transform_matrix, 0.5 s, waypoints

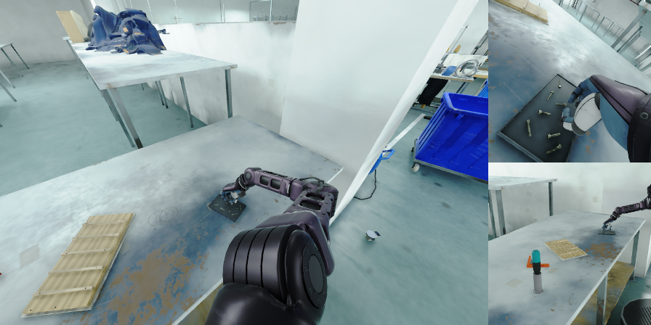R 305 -510 15, 3 22 -97, 99 -15 0, 5, tips 15 27 90, 15 52 91, 5 36 62, -8 34 55, -17 33 50. Base. Head -70 39. Camera 78 -84 638, 26 -73 -63, -94 -33 0
matrix: 0.147 0.989 0.033 0.305 0.964 -0.151 0.221 -0.510 0.223 -0.001 -0.975 0.015; gripper: 0.005; thumb: 0.015 0.027 0.090; index: 0.015 0.052 0.091; middle: 0.005 0.036 0.062; ring: -0.008 0.034 0.055; little: -0.017 0.033 0.050
base: 0.000 0.000 0.000
head: -1.230 0.682

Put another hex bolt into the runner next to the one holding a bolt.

matrix: 0.139 0.990 0.031 0.312 0.965 -0.142 0.222 -0.502 0.224 -0.001 -0.975 0.000
head: -1.228 0.682
